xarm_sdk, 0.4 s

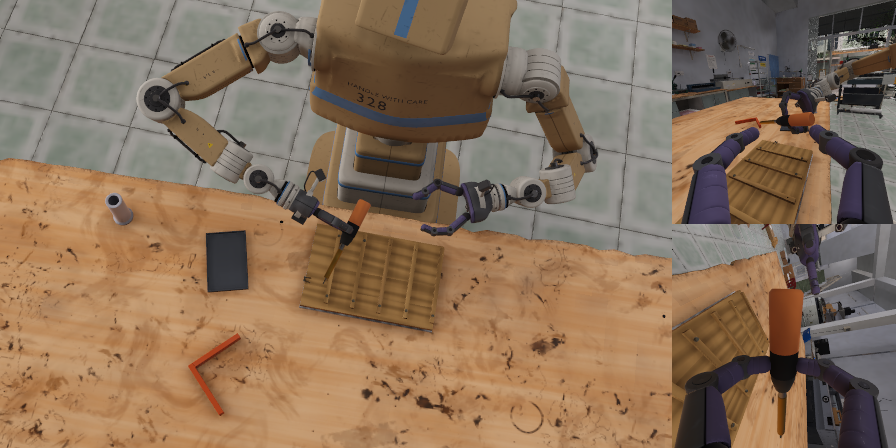R 388 -60 163, 29 93 -23, 36 12 93, 23, tips 0 -20 130, 0 19 130. L 335 84 214, 36 -93 0, -93 -36 0, 58, tips 0 38 146, 0 -37 147. Base. Camera 995 -35 1742, -37 -4 -93, -16 99 2
right.set_servo_cartesian([387.7, -60.4, 163.5, 103.7, -17.4, 158.7])
right.set_gripper_position(154)
right.move_thumb(0.0, -20.4, 129.7)
right.move_index(0.0, 19.1, 129.9)
left.set_servo_cartesian([335.0, 84.2, 214.4, 157.7, -89.8, -46.5])
left.set_gripper_position(390)
left.move_thumb(0.0, 37.8, 145.8)
left.move_index(0.0, -36.8, 146.6)
base.move(0.0, 0.0, 0.0)

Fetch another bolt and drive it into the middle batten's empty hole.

right.set_servo_cartesian([380.9, -37.2, 167.8, 99.2, -34.7, 153.3])
right.set_gripper_position(55)
right.move_thumb(0.0, -8.2, 123.4)
right.move_index(0.0, 0.2, 119.1)
left.set_servo_cartesian([334.9, 84.4, 214.4, 159.4, -89.8, -48.2])
left.set_gripper_position(389)
left.move_thumb(0.0, 37.9, 145.8)
left.move_index(0.0, -36.5, 146.5)
base.move(0.1, 0.1, 0.0)
